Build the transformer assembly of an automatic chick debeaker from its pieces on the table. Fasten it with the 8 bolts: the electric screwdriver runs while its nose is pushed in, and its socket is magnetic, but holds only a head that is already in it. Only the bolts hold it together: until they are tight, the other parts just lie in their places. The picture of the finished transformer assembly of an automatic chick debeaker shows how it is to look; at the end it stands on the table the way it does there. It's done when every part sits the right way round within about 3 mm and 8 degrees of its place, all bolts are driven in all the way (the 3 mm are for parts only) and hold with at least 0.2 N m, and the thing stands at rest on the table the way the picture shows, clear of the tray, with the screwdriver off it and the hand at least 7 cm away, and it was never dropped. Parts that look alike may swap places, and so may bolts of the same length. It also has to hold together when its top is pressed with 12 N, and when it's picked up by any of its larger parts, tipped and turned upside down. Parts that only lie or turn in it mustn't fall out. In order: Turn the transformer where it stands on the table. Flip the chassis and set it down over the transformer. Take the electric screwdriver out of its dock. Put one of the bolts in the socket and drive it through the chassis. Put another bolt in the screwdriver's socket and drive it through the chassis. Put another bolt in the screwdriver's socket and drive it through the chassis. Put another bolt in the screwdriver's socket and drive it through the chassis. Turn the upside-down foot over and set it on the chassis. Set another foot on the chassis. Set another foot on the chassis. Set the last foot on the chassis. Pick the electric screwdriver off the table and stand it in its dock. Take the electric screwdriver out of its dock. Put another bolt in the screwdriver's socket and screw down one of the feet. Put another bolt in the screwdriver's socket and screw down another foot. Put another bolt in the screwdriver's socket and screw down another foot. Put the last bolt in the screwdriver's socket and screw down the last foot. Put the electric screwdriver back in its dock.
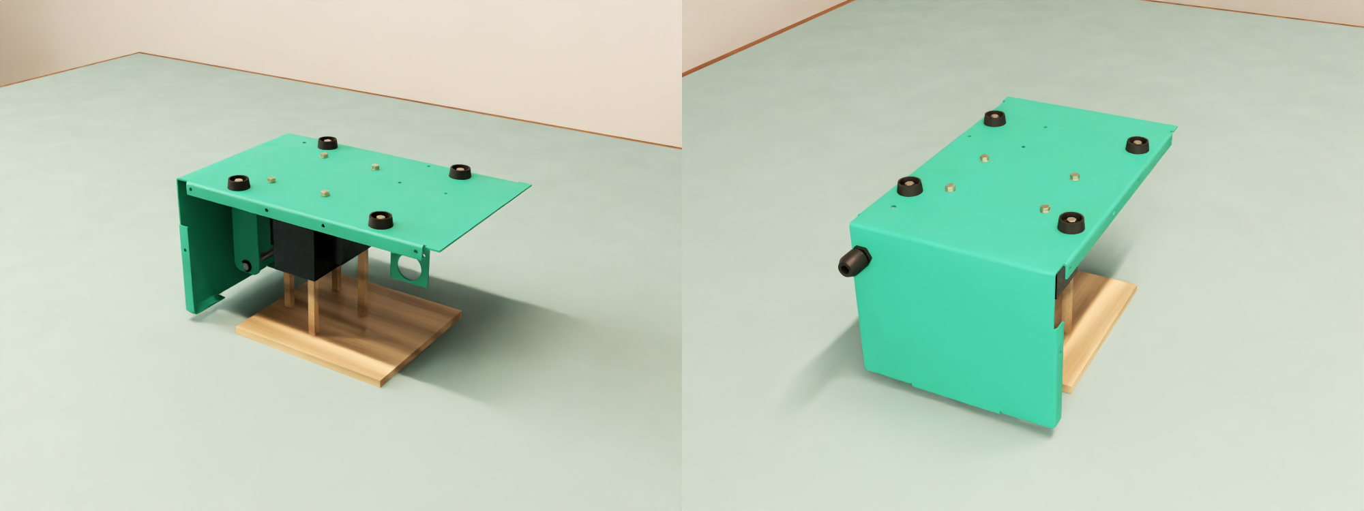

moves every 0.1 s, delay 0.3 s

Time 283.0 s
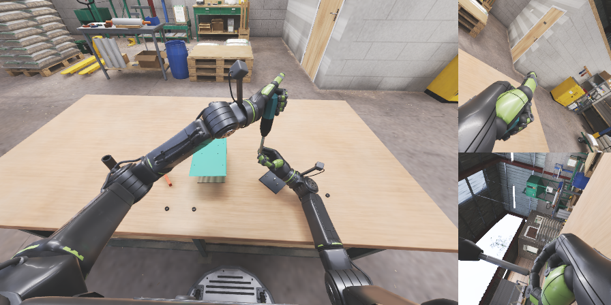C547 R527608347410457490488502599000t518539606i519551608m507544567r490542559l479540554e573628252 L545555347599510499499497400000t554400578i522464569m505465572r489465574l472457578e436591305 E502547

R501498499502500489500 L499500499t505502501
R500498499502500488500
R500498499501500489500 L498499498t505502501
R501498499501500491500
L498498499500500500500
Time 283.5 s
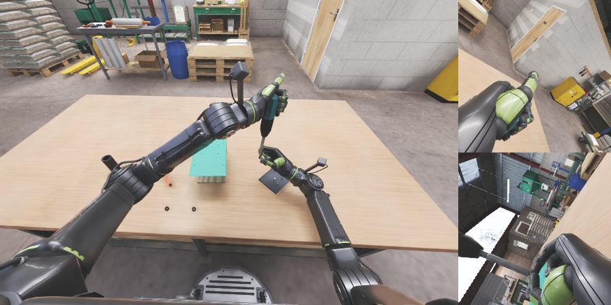C547 R527609347405470489488502599000t518539606i519551608m507544567r490542559l479540554e578627253 L545555347599510499499497400000t558402579i522464569m505465572r489465573l472457578e436591305 E502547

L499498499
L499497499
L499495498
L499492498
L499490498e499492504
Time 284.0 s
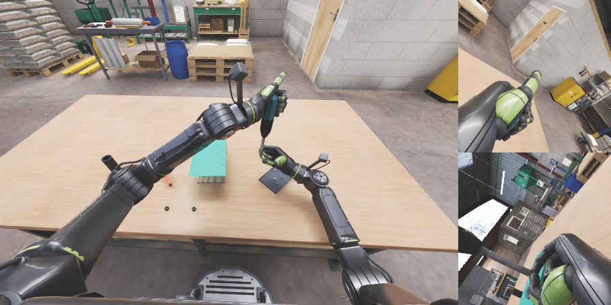C547 R527609347403480489488502599000t518539606i519551608m507544567r490542559l479540554e583625253 L545556347600510499499497400000t562403580i522464569m505465572r489465573l472457578e436592304 E502547

L499489499
Rt500502499i500498499 L498490499
L499489499
R499499499 L499490498
Rt500502499
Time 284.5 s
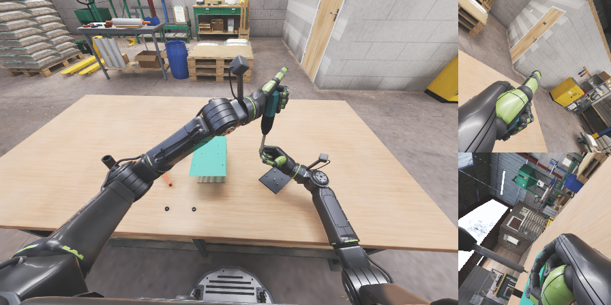C547 R527609347403480489488502599000t518539606i519550607m507544567r490542559l479540554e583625253 L545552347600509499499497400000t562403580i522464569m505465572r489465573l472457578e436590305 E502547

hold
hold
hold
L499498499
hold
hold
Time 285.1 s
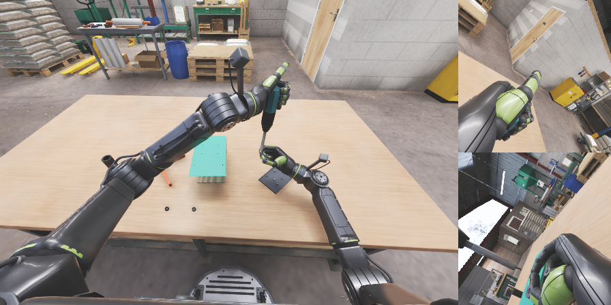C547 R527609347403480489488502599000t518539606i519550607m507544567r490542559l479540554e583625253 L545550347600509499499497400000t562403580i522464569m505465572r489465573l472457578e436588306 E502547

hold
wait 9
L496499499
L492500501500499501500
L484502503500498501500
L475504506500496501500e480502496
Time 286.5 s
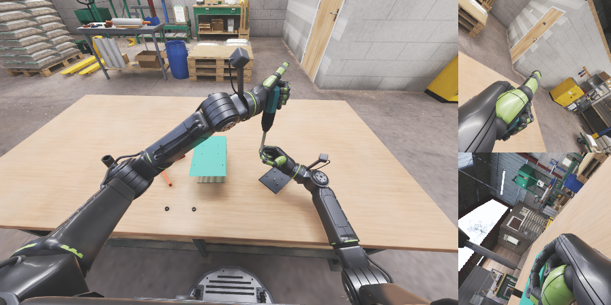C547 R527609347403480489488502599000t518539606i519550607m507544567r490542559l479540554e583625253 L545550347600509499499497400000t562403580i522464569m505465572r489465573l472457578e436588306 E502547

R499499499500500499500 L467505508500495501500
R499499499500500498500 L461506510501495501500
R499499499501500495500 L457508511501494501500e466504486
R500500499502500491500 L455509512500494501500
R500501499502501488500 L455508512500494500500e466501484
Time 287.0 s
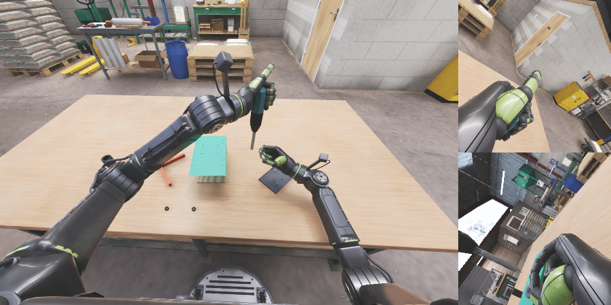C547 R527609347403481489488503599000t518539606i519550607m507544567r490542559l479540554e583625253 L535552350599510504505497400000t562403580i522464569m505465572r489465573l472457578e428589304 E502547

R500502499502501485500 L456508512500494501500
R500502499503500483500 L456507512500493501500
R501502499503500483500e523486506 L456508513500493501500e470497481
R501502499503501484500 L459508512500494501500
R500502499502500485500 L464508510500495500500
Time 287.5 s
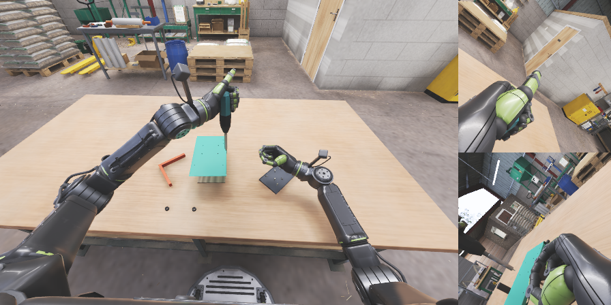C547 R528611347401499489489502599000t518539606i519550607m507544567r490542559l479540554e589622254 L511557358598510516516497401000t562403580i522464569m505465572r489465573l472457578e411592295 E502547

R500500499502500488500 L472508506500496500500
R500500499501500492500 L481508504
R500500499501500496500 L490508502500499501500
L496507500
L499505499
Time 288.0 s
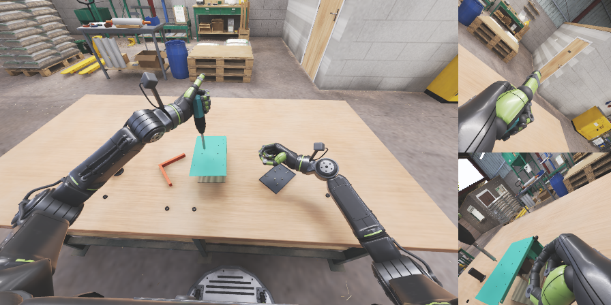C547 R528613347404527490490500599000t518539606i519550607m507544567r490542559l479540554e599615257 L491563364596509526527497404000t562403580i522464569m505465572r489465573l472457578e398592285 E502547

L500502499
L501501499e499498501
hold
hold
hold
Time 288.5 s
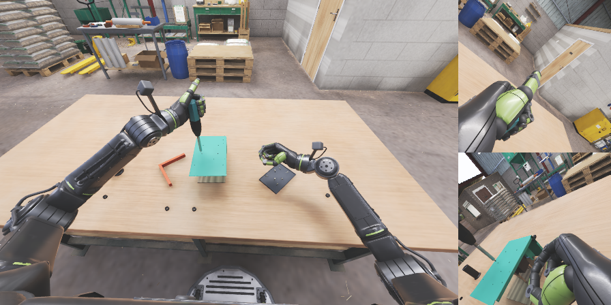C547 R528614348405531490490500599000t518539606i519550607m507544567r490542559l479540554e600614257 L488567365596509527527497404000t562403580i522464569m505465572r489465573l472457578e396593283 E502547

hold
hold
hold
hold
hold
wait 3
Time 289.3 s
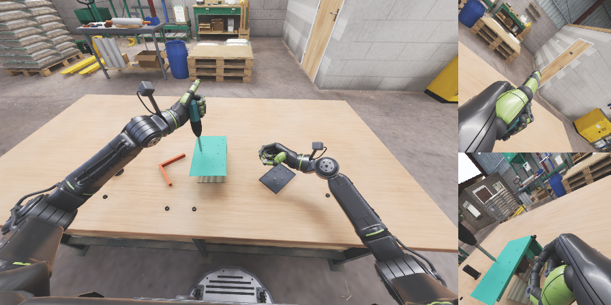C547 R528613348405531490490500599000t518539606i519550607m507544567r490542559l479540554e600614257 L488567365596509527527497404000t562403580i522464569m505465572r489465573l472457578e396592283 E502547

hold
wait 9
L500499498
L500500498
L501501498
L501501499
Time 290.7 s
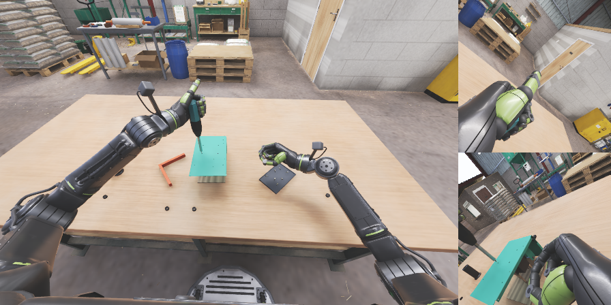C547 R528613348405531490490500599000t518539606i519550607m507544567r490542559l479540554e600614257 L488567365596509527527497404000t562403580i522464569m505465572r489465573l472457578e396592283 E502547

L501501499
hold
hold
hold
hold
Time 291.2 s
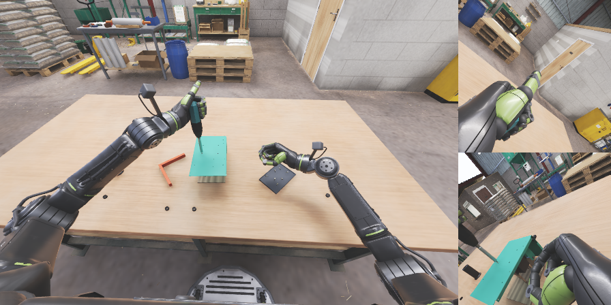C547 R528614348405531490490500599000t518539606i519550607m507544567r490542559l479540554e600614257 L488568365596509527527497404000t562403580i522464569m505465572r489465573l472457578e396593283 E502547

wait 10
L500499499
L500500499
L500501498
L500500498
hold
L500498499
hold
hold
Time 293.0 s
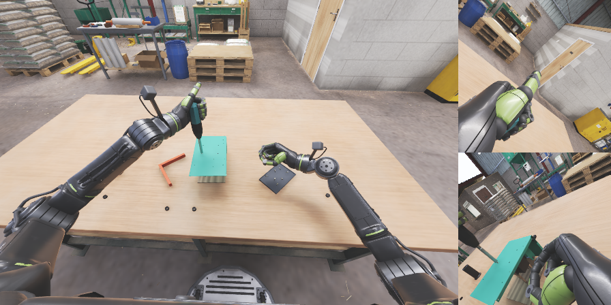C547 R528613348405531490490500599000t518539606i519550607m507544567r490542559l479540554e600614257 L488569365596509527527497404000t562403580i522464569m505465572r489465573l472457578e396594282 E502547

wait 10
R498498499500500499500
R495497501500499497500
R491495503501496494500
R485493505501494491500
R479491507502493489500
R475490509503492487500
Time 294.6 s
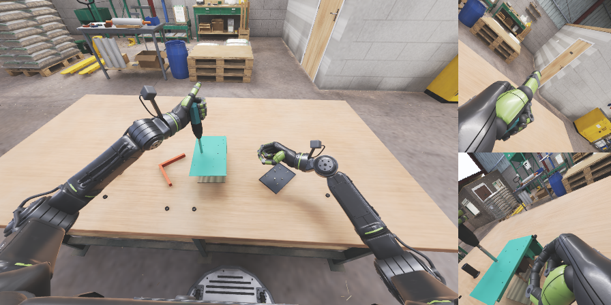C547 R526613348406534489489500599000t518539606i519550607m507544567r490542559l479540554e600614258 L488569365596509527527497404000t562403580i522464569m505465572r489465573l472457578e396594282 E502547

R473491509504491486500
R472492509504490485500
R472495509505490485500
R473497509506490485500
R473500508506491485500
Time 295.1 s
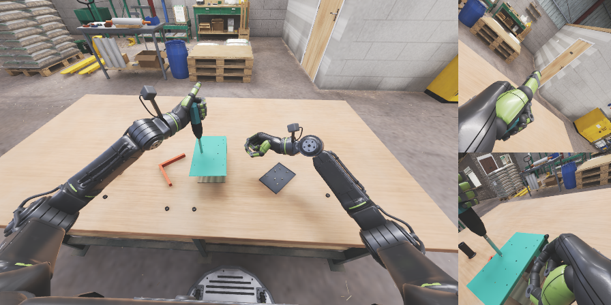C547 R514610352419555478473499596000t518539606i519550607m507544567r490542559l479540554e596608274 L488569365596509527527497404000t562403580i522464569m505465572r489465573l472457578e396594282 E502547

R473502508506491486500
R473505508506491487500
R473507508507491487500
R476509507506493489500
R480512506505495493500
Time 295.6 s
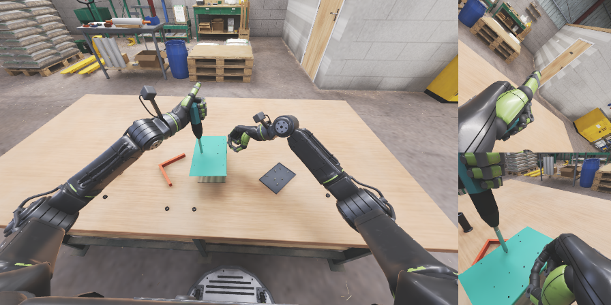C547 R500611357442577472456500590000t518539606i519550607m507544567r490542559l479540554e585599290 L488569365596509527527497404000t562403580i522464569m505465572r489465573l472457578e396594282 E502547

R486514504504497496500
R491514502502498498500
R495512501
R498509500
R500506499
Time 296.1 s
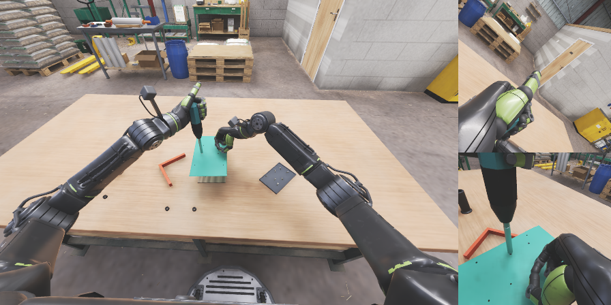C547 R490619361458587473446500584000t518539606i519550607m507544567r490542559l479540554e573594298 L488569365596509527527497404000t562403580i522464569m505465572r489465573l472457578e397594282 E502547

R501502499
R501500499
hold
hold
hold
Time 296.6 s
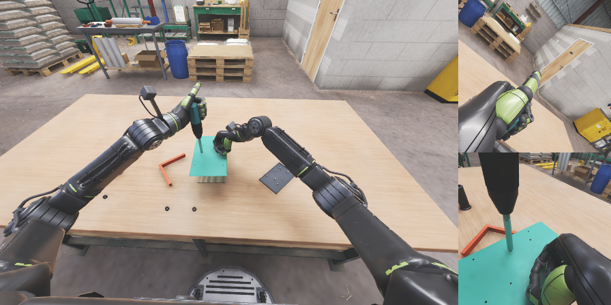C547 R489623362458587473446500584000t518539606i519550607m507544567r490542559l479540554e570596297 L488569365596509527527497404000t562403580i522464569m505465572r489465573l472457578e397594282 E502547

hold
hold
R501500499
R501503499
R501505499
R501507499500500499500
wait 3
R500505498
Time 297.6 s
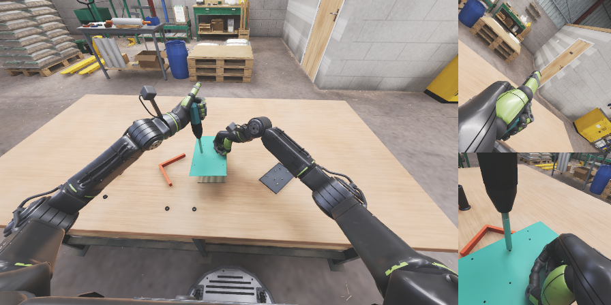C547 R488623363458587474446499584000t518539605i520550606m507544567r490542559l479540554e570596298 L488569365596509527527498404000t562403580i522464569m505465572r489465573l472457578e396594282 E502547

hold
hold
R500504498
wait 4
Re493509495
L500501499
Ri500499500 L500505499
L500508499
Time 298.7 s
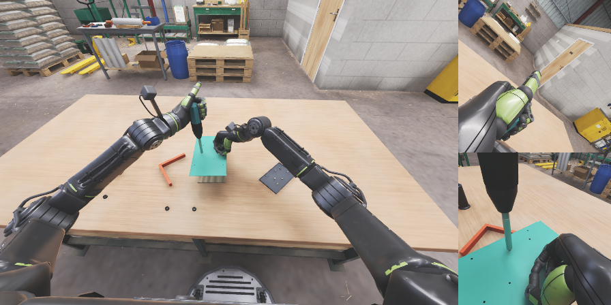C547 R488623363458587473446500584000t519539605i520549606m507544567r490542559l479540554e570596298 L488569365596509527527497404000t562403580i522464569m505465572r489465573l472457578e396594282 E502547

L501511499t502501500m500498493l500501498
L501510500t503501500
hold
Li500498494r500499495
hold
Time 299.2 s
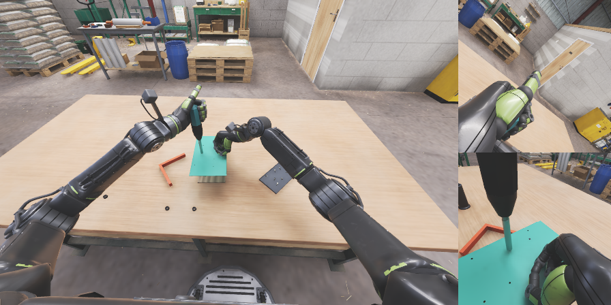C547 R488623363458587474446499584000t519539605i520550606m507544567r490542559l479540554e568598297 L488571365596510527527499404000t562404580i522464568m505465572r489465573l472457578e396595282 E502547

hold
hold
L499507501
hold
hold
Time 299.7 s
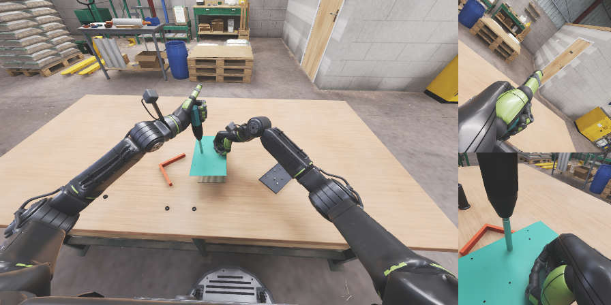C547 R488623363458587474446499584000t519539605i520550606m507544567r490542559l479540554e568598298 L488571365596511527527498404000t565404580i522464568m505465571r489465573l472458578e396595282 E502547

hold
L500506500
hold
hold
L500507500
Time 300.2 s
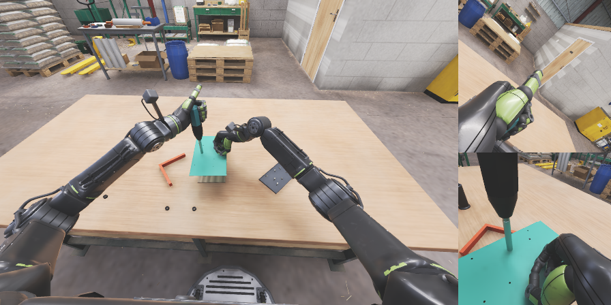C547 R488623363458587474446499584000t519539605i520550606m507544567r490542559l479540554e568598298 L488571366596510527527498404000t565404580i522464568m505465571r489465573l472458578e396595282 E502547

hold
L499506500
hold
L500506500m500498493
hold
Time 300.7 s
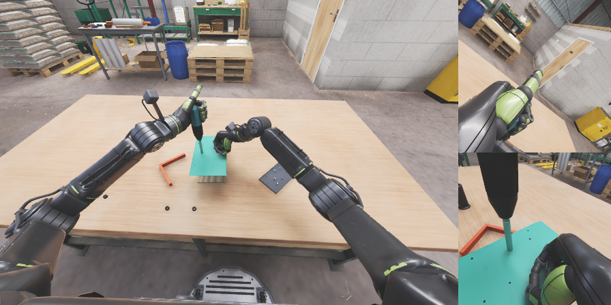C547 R488623363458587474446499584000t519539605i520550606m507544567r490542559l479540554e568598298 L488572365596511527527498404000t565404580i522464568m505465571r489465573l472458578e397595282 E502547

hold
L499507500r500499495
hold
hold
hold
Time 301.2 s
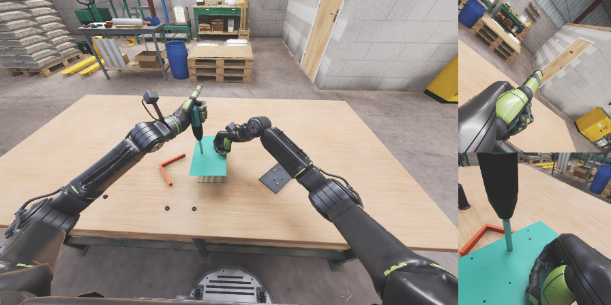C547 R488623363458587474446499584000t519539605i520550606m507544567r490542559l479540554e568598297 L488572365596510527527498404000t565404580i522464568m505465571r489465573l472458578e397595282 E502547

hold
hold
hold
hold
hold
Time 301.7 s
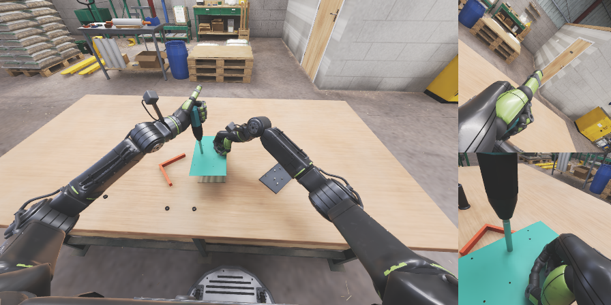C547 R488623363458587474446499584000t519539605i520550606m507544567r490542559l479540554e568598297 L488572365596510527527498404000t565404580i522465568m505465571r489465573l472458578e396595282 E502547

hold
hold
hold
hold
hold
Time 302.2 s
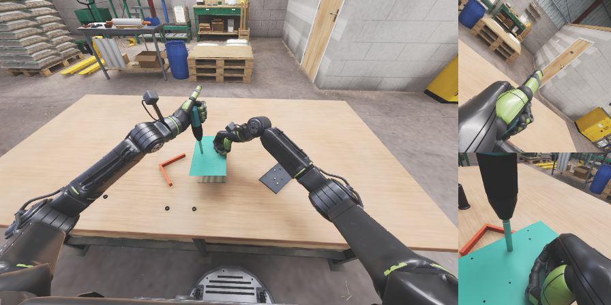C547 R488623363458587474446499584000t519539605i520550606m507544567r490542559l479540554e568598297 L488572365596511527527499404000t565404580i522464568m505465571r489465573l472458578e396595282 E502547

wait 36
R501503498
R501502498 L501504500
R503497498t499500500i500501500m500500502r500499502l500500501 L501503500
R507491497500499500500t499496501i499508501r500499504l500499502 L500501499
R515483497501497500500t499492502i498512501r500499505l500499505 L500497499l500501498
R523479495501495499500m500500502r500499505 L501493499
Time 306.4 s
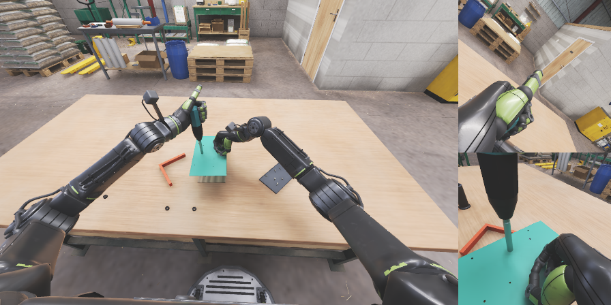C547 R489623362458587473446500584000t519539605i520550607m507544567r490542559l479540554e568598297 L488572365596511527527498404000t565404580i522464568m505465571r489465573l472458578e397595282 E502547

R533480494501493498500t500495500r500500502l500500503 L501489499
R541482493502491498500i500502500m499500502r500500501 L501483498
R546485492502490498500m499500502l500500501 L501481497
R548489492502489498500m500500502r500500501 L501484498l500501498
R548493493502489498500m500500502 L501488499
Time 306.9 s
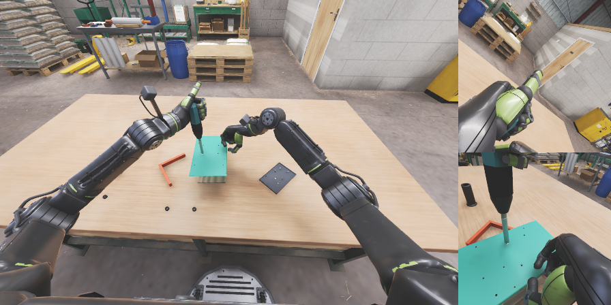C547 R501615360463588471439500579006t517532607i518562608m507544570r490540565l479539559e576595296 L488569365596509527527497404000t565404580i522464567m505465571r489465573l472458578e397594282 E502547

R548496493502489498500m500500502 L501492499
R548500492502489498500m500500502 L501495499
R547503492502490497500
R544509492502491498500 Ll500501498
R541515493502491498500
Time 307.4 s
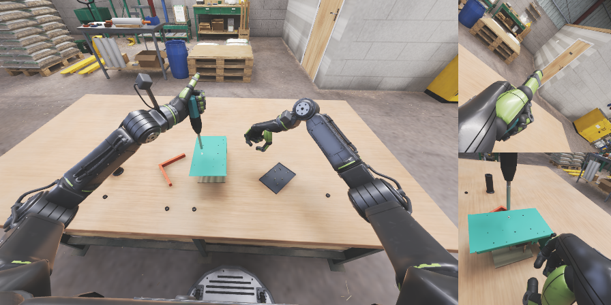C547 R527611357472591469424499565007t517531606i518563608m506544573r490540566l479539560e589591293 L488563365596509527527497404000t565404580i522464567m505466571r489465573l472459577e397591284 E502547

R536525494501492498500
R530532495501494499500
R524538495501495499500
R521541496502495499500
R518538496502496499500
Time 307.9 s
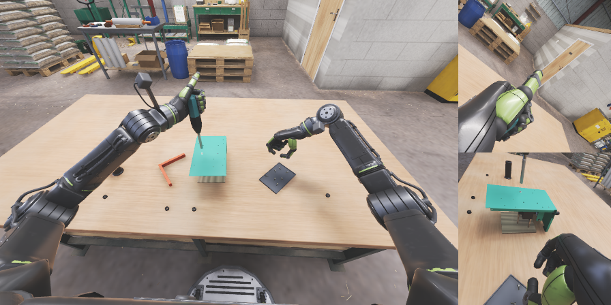C547 R549620353480593469415500552007t517531606i518563608m506544574r490540566l479539560e598591288 L488562365596509527527497404000t565404580i522464567m505466571r489465573l472459577e396591284 E502547

R515533497501497499500
R511523498501497499500
R507515497
R503507498
hold
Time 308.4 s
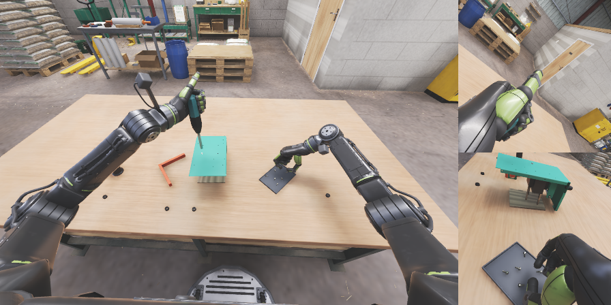C547 R560641352484594469411499545007t517531606i518563608m506544574r490540566l479539560e598595284 L488563365596509527527497404000t565404580i522464567m505466571r489465573l472459577e396591284 E502547

hold
hold
hold
hold
hold
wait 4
